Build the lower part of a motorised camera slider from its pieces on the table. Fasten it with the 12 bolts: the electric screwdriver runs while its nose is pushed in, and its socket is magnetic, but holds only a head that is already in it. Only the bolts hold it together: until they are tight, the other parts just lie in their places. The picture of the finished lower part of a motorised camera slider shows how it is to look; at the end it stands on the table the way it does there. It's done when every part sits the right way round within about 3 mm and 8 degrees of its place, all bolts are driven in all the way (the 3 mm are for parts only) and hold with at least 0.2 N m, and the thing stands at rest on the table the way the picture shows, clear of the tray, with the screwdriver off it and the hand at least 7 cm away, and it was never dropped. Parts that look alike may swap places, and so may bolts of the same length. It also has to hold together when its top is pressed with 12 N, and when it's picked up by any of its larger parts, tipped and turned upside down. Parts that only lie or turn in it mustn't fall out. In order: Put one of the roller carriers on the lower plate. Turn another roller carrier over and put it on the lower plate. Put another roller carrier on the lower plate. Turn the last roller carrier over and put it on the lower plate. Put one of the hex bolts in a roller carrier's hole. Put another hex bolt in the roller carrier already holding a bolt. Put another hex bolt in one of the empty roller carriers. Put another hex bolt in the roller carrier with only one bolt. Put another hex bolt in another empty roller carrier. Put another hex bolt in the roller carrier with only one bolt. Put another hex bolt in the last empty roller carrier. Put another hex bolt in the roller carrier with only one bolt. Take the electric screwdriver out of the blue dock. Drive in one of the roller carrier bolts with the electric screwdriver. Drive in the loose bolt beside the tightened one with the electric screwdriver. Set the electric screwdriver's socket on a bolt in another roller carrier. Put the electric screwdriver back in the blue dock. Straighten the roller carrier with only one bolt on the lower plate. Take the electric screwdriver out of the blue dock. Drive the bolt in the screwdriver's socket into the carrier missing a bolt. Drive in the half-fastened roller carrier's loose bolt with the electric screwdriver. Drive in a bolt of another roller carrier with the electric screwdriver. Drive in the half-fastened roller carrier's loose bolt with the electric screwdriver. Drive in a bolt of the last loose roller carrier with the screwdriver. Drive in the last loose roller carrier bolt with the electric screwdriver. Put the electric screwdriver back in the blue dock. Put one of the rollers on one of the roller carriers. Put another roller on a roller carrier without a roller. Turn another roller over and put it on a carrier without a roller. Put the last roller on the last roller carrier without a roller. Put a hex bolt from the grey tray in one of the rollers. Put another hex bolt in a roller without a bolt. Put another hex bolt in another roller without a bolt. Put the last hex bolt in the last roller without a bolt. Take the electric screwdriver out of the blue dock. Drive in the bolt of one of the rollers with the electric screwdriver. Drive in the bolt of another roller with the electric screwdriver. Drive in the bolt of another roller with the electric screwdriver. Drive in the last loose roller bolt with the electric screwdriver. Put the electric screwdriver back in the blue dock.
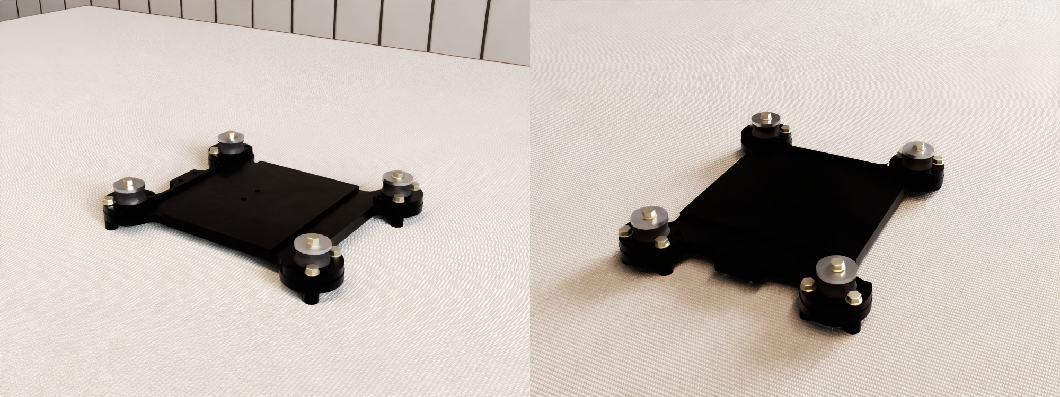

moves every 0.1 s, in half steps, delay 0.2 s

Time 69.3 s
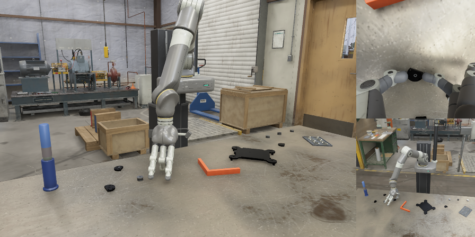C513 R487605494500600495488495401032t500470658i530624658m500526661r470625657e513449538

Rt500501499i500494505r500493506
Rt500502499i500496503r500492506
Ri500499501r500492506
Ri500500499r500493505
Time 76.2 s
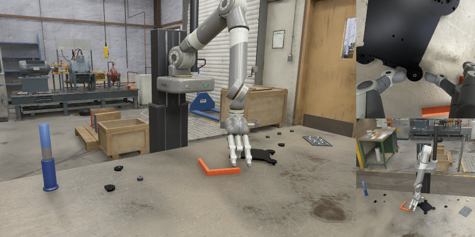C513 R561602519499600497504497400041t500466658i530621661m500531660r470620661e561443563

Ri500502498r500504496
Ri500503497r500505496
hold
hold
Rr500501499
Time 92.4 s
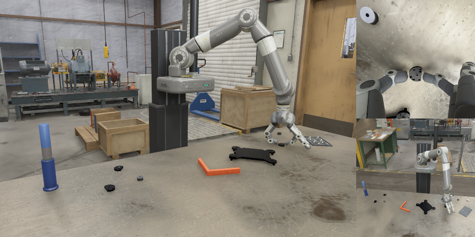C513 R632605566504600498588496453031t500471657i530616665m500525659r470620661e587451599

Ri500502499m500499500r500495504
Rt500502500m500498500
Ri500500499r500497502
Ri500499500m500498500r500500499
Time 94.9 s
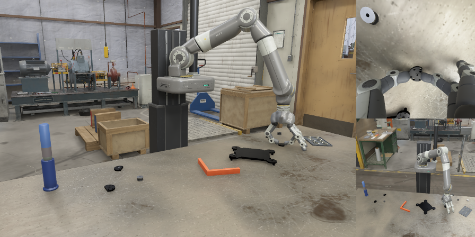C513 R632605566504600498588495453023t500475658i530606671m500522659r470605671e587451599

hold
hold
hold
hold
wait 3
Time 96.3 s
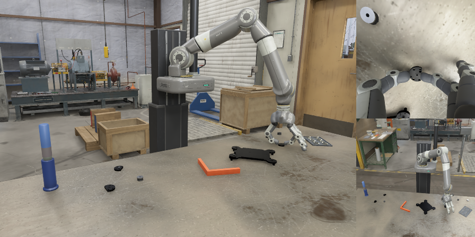C513 R632605566504600498588495453023t500475658i530606671m500521659r470605671e587451599

R486460483500496500500
R470456468500492500500
R452458449500488500500
R440464438500486500500
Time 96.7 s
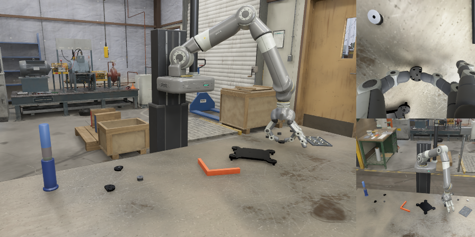C513 R630598564504600498589495455023t500475658i530606671m500521659r470605671e583445598

R436470434500484500500
R435476432501484502500
R433482433501484502500
R432486432500484500500
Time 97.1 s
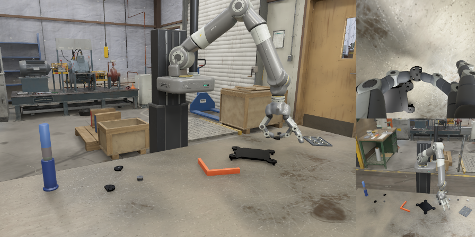C513 R618591552505600498593495464023t500475658i530606671m500521659r470605671e575439590

R432490429500484500500
R432496429501484502500e459498448
R431500430501484502500
R432502432500484500500
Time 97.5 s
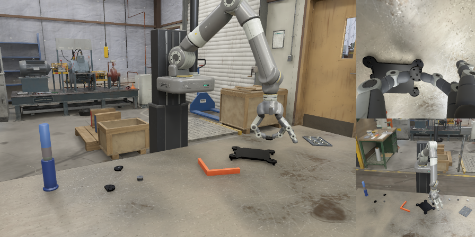C513 R601588535505600499597495477023t500475658i530605671m500521659r470605671e562435575

R431502430500484500500
R432502429500484500500
R432502429500484500500
R433502431500484500500
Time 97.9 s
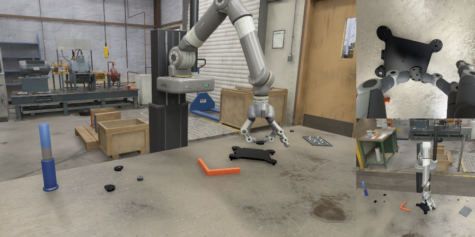C513 R586588520505600500599495490023t500475658i530605671m500521659r470605671e551436563

R433506431500484500500e458514460
R432510429500484500500
R433514431500484500500
R435516432497484500500
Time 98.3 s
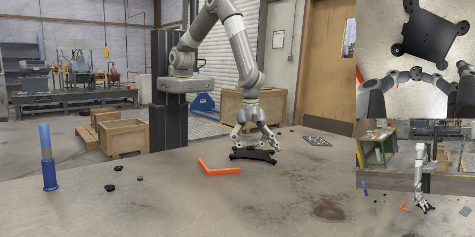C513 R571589504505600501600495504023t500475658i530605671m500521659r470605671e541440553

R440518438497486500500
R448516447500486500500
R463512463500490500500
R479506478
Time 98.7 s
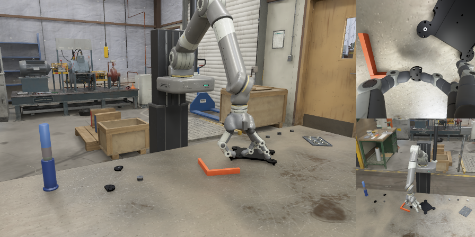C513 R557593490505600501599495516023t500475658i530605671m500521659r470605671e531446544

R491500492
R497500497
R499500498498498501500
hold
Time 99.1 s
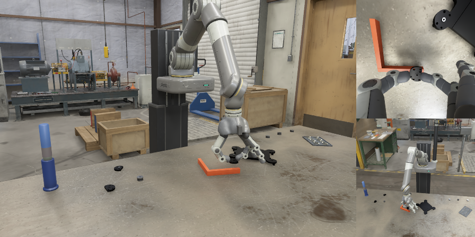C513 R553594486505600501598495519023t500475658i530605671m500521659r470605671e529447542

R501500502500500500500
hold
hold
hold
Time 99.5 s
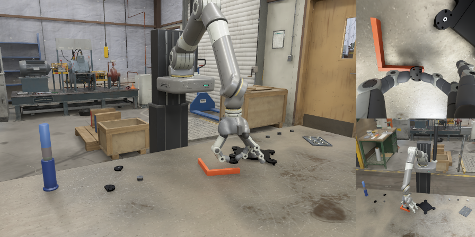C513 R552594485504600501598496520023t500475658i530605671m500521659r470605671e529447543

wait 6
R499500498
R499508496500500506500
R502516493498500510500
R505518493498500510500
R500516494498500510500
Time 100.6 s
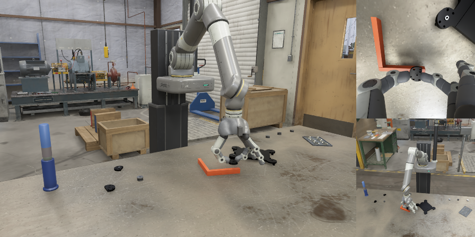C513 R553596484501600501598499520023t500475658i530605671m500521659r470605671e533449542

R500514497
R500514500
hold
hold
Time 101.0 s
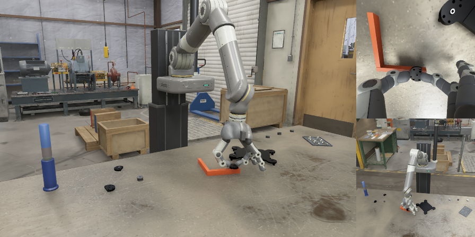C513 R553600484496600500598504520023t500475658i530605671m500521659r470605671e537452542

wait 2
Rt500502499m500497499
Rt500501500m500499500
Rt500499500m500501500
Rt500497500m500503500
Rt500496500m500504500
Rt500491500i500506496m500509500r500506496
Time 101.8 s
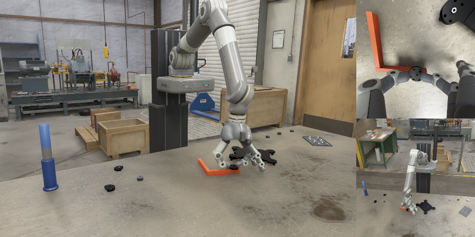C513 R552600484497600500598503520023t500475658i530605671m500521659r470605671e537452542

Rt500488502i500512491m500512503r500513492
Rt500490502i500515489r500514491
Ri500513491m500507502r500512491
Ri500508494m500503501r500507494
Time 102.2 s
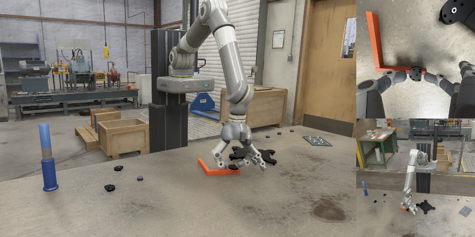C513 R552600484497600500598503520045t500464660i530615664m500533662r470617664e537452542

Rt500499500i500505496
Rr500505496
hold
Rr500502498
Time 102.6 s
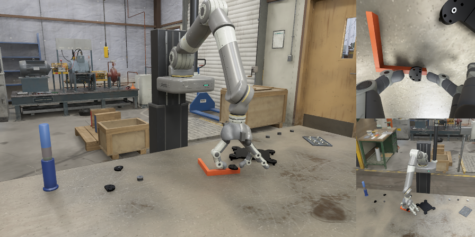C513 R552600484497600500598503520051t500462660i530624658m500536662r470622659e537452542

hold
R500498500
R500486500500502500500
R502472499503506500500
R502474499510522499500
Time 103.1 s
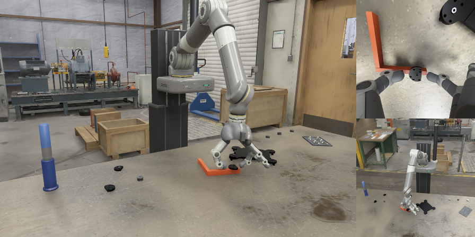C513 R552599484497600500598503520051t500462660i530624657m500536662r470624657e537452542

R503488497516540497500
R502498496520548496500
R502500496522550495500e490530479
R502502499521550490500
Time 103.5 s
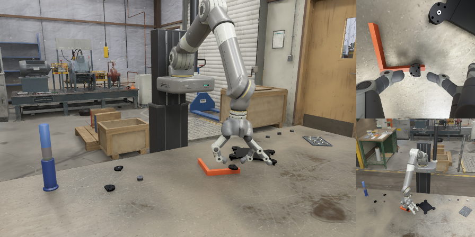C513 R553595483499600508600501498051t500462660i530624657m500536662r470624657e535453541

R499502498519550489500
R499502498518550487500
R499502498517548483500
R500502500516548481500
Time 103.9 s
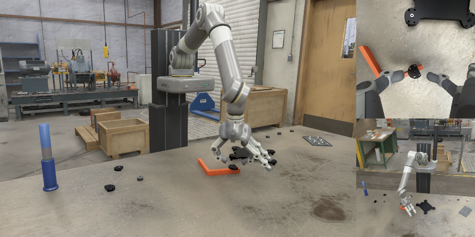C513 R553595483509597521593499464051t500462660i530624657m500536662r470624657e532458537

R500502500513550481500
R500502500512550480500
R498500501510550478500e451498494
R497502503508550478500
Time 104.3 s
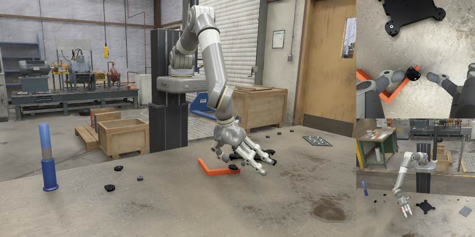C513 R554595483530592524572494431051t500462660i530624657m500536662r470624657e522460534

R500502503505550478500
R501502504503550476500
R498504504502548477500
R498516504499536483500
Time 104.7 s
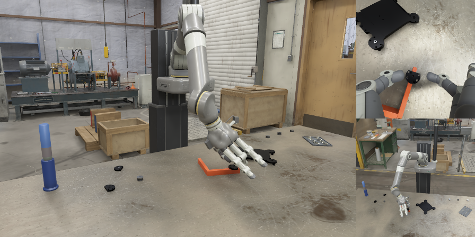C513 R555596483553584514539490409051t500462660i530624657m500536662r470624657e511459533

R500528503498524488500
R500532503499512493500
R498526501
R500514500
